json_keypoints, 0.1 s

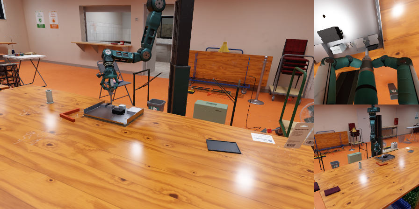R 378 175 122, -3 -1 -100, 27 -96 0, 24, tips 0 -21 135, 18 11 134, -17 10 133. Base. Camera 231 1474 494, -12 -93 -34, -99 11 5
{"arm": {"points": [381.6, 176.4, 242.4, 371.4, 196.5, 122.4, 383.6, 153.9, 122.4], "thumb": [0.0, -20.8, 134.5], "index": [18.4, 10.6, 133.8], "middle": [-16.7, 9.6, 133.4]}, "base": [0.0, 0.0, 0.000]}

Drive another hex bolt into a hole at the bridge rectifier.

{"arm": {"points": [381.7, 179.4, 242.3, 373.6, 192.0, 122.3, 381.6, 164.1, 122.4], "thumb": [0.0, -10.8, 128.3], "index": [0.4, 9.6, 123.9], "middle": [-3.6, -4.4, 120.4]}, "base": [0.2, 0.0, 0.000]}
